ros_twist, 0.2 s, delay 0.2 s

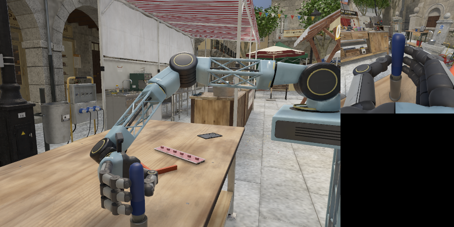R 390 649 923, -86 51 0, 51 86 -1, 26, tips 0 -25 175, 30 24 178, 0 24 177, -30 23 178. Base. Camera 82 1012 1177, 51 -84 -16, -86 -52 0

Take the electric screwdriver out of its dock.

twist: {linear: {x: 0.000, y: 0.001, z: 0.016}, angular: {x: 0.00, y: 0.00, z: 0.00}}
gripper: {position: 0.010}
thumb: {thumb_x: 0.000, thumb_y: 0.000, thumb_z: 0.000}
index: {index_x: 0.000, index_y: 0.000, index_z: 0.000}
middle: {middle_x: 0.000, middle_y: 0.000, middle_z: 0.000}
ring: {ring_x: 0.000, ring_y: 0.000, ring_z: 0.000}
cmd_vel: {linear: {x: 0.000, y: 0.000}, angular: {z: 0.00}}
